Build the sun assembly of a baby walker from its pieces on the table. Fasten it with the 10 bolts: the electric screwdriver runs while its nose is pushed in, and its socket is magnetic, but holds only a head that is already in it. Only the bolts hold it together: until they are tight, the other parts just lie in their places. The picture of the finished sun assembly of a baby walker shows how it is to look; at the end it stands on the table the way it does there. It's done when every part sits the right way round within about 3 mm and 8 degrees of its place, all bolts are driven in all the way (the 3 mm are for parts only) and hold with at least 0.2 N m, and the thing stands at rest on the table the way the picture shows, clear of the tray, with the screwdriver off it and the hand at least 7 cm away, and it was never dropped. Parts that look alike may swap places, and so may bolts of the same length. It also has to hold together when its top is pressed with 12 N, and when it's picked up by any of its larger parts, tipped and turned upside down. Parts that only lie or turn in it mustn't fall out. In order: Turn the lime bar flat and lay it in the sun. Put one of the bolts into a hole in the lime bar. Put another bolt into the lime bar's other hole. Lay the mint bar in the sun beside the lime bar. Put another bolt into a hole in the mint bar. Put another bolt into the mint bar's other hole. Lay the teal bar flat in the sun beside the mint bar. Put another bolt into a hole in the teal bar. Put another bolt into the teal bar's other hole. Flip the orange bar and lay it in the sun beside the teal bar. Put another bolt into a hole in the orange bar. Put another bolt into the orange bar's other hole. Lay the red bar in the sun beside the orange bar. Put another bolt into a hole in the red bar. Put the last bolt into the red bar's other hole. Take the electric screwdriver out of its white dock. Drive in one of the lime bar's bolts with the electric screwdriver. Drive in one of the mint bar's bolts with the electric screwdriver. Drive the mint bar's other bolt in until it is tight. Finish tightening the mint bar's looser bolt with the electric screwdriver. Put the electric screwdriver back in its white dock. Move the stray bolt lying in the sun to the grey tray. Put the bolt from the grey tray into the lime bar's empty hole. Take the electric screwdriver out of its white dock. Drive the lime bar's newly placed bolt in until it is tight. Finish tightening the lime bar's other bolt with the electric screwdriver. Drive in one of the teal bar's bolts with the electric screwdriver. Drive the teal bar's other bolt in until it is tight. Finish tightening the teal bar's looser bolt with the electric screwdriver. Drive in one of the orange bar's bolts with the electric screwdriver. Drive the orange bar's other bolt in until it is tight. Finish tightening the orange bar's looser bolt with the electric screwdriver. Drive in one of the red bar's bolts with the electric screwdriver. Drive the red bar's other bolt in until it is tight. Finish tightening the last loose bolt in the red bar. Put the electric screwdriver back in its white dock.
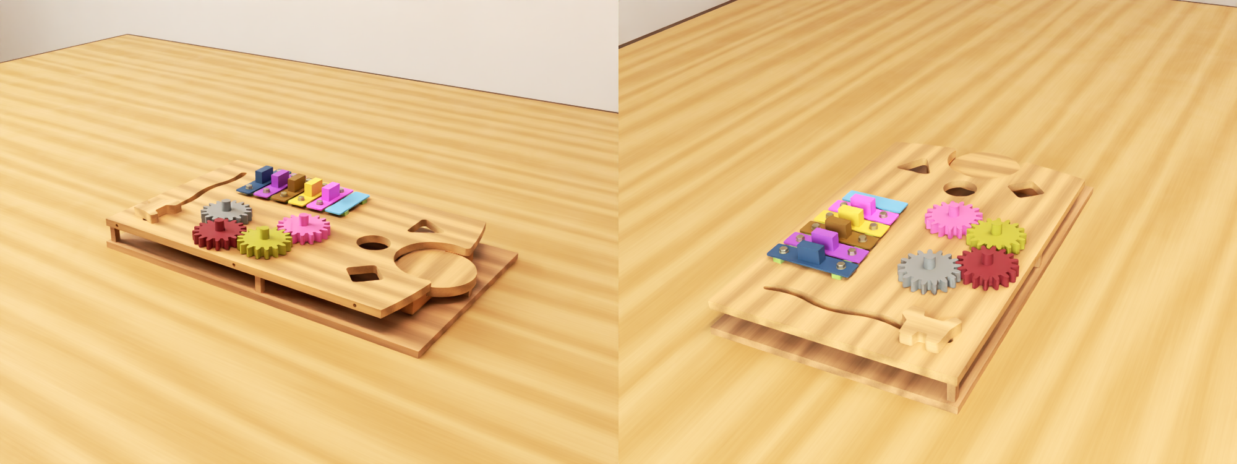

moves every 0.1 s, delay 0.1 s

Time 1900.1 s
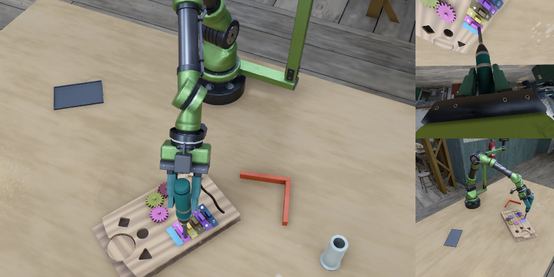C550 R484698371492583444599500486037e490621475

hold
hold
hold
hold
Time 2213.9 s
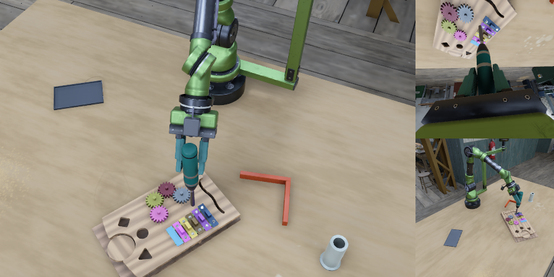C550 R488695391490581443599501484037e504613493

R502501496500513500500
R503501495500515500500
R503500495499515500500
R502500497499514500500
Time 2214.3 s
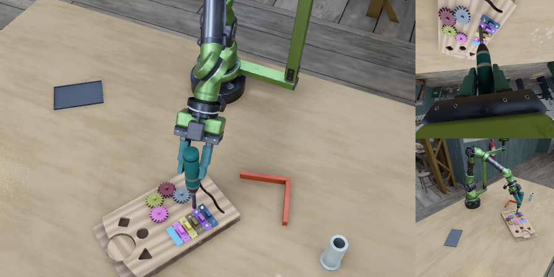C550 R489695389481582446595501469037e505614490

R501501499500512500500
R501501499500509500500
R500502499499506500500
R500502500500504500500
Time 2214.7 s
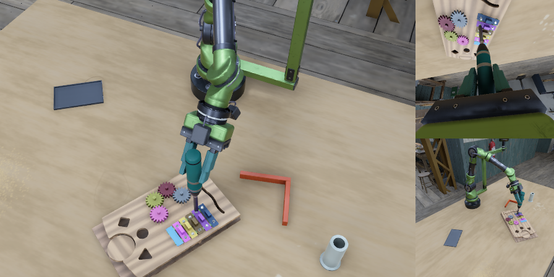C550 R490696388471582450587501451037e506615486

R501501500
R501501500
hold
R500501501
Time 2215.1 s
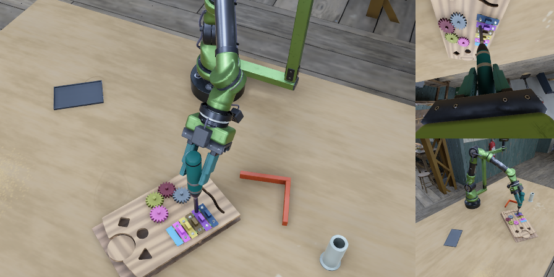C550 R490697388468582452585501447037e506615485

R500501500500499500500
R501502499501492500500
R501502498501485500500
R501502498501482500500
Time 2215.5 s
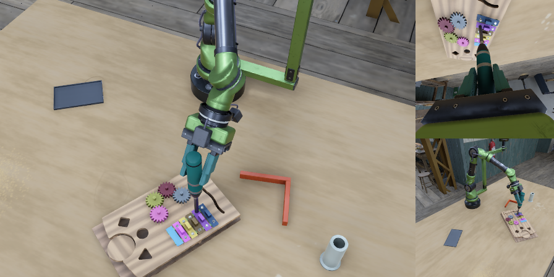C550 R490697388471582450587502452037e506615486

R501502498502482500500
R501502498502482500500
R501502498502482500500
R501502498502482500500
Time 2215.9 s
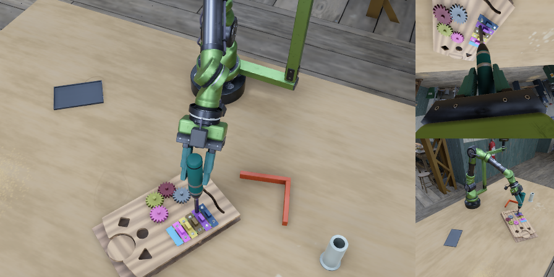C550 R490697386486583446597502477037e503615487

R502502498502482500500
R502502499502482499500
R502502500501482498500
R502502501501482498500
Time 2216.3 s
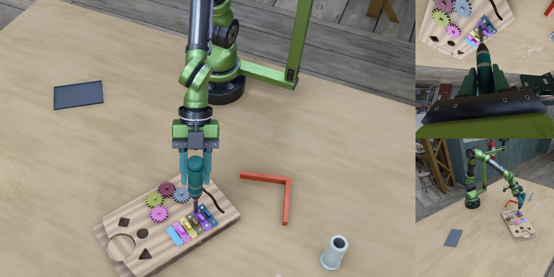C550 R491697386498584446600503501037e498615487

R502501501501482499500
R501501500500482499500
R500501500500482499500
R500500500500482499500
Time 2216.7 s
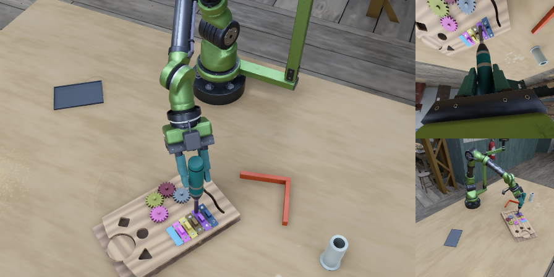C550 R492698386516584449595501532037e492617485

R500500500500483500500
R500501500500490500500
hold
R499501501499500501500
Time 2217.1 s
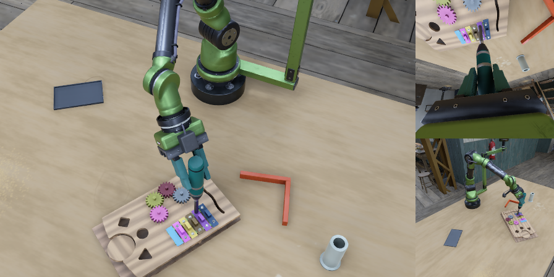C550 R492698386529584454585499552037e485619483

R499500502498501501500
R498500502498505500500
R498499502498509500500
R498499502498511500500
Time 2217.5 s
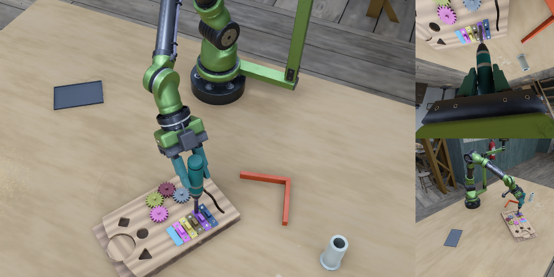C550 R491698386528583452587500550037e486619485

R498499502498512501500
R499498502498514501500
R499498501499516501500
R498499500500517501500
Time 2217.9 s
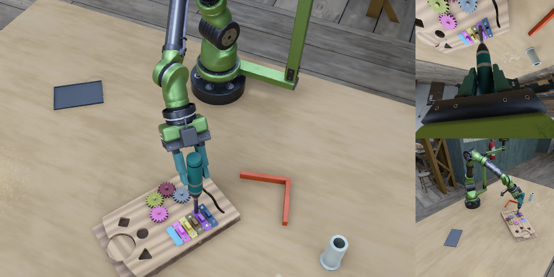C550 R491698387518581445595501532037e492616488

R498500500500517500500
R499500500500517500500
R500500501500517500500
R499500501500517500500
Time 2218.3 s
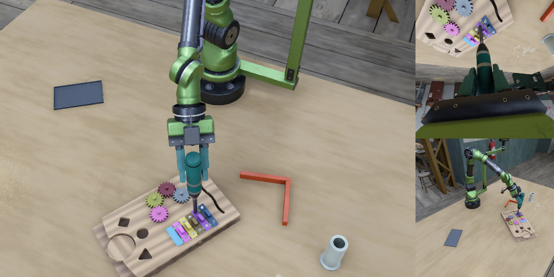C550 R490698387505581442600501510037e498615489

R499500501501515499500
R499500501501509499500
R500501501
R500501500500501500500
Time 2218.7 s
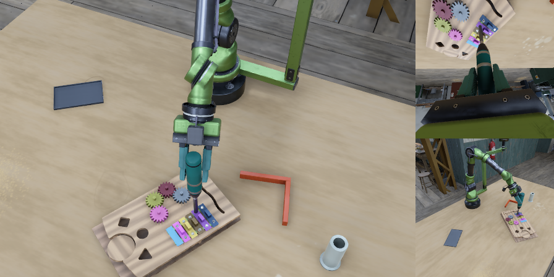C550 R490698388491581443599501486037e502614489

R500502500
hold
hold
hold
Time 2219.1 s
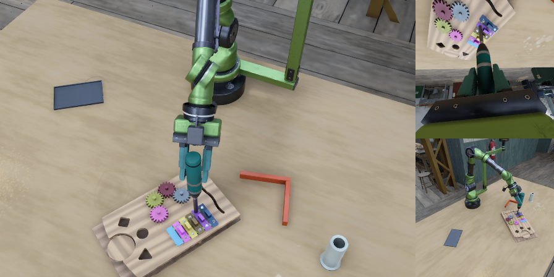C550 R490698388491581443599501485037e502614489

hold
hold
hold
hold
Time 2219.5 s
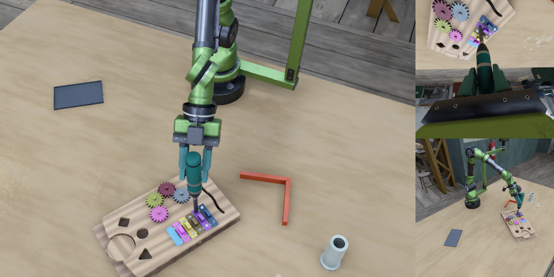C550 R490698388491581443599501485037e502614489

hold
hold
hold
hold
